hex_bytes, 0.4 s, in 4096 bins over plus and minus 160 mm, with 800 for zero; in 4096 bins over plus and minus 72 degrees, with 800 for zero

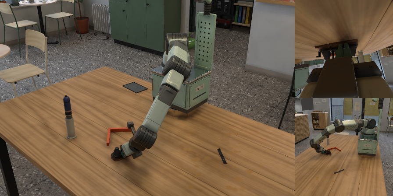R -109 853 1159, -41 74 54, -80 0 -60, 6. Camera 883, -1 45 89, 100 1 0

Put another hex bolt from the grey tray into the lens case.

8057FE801800800800C99
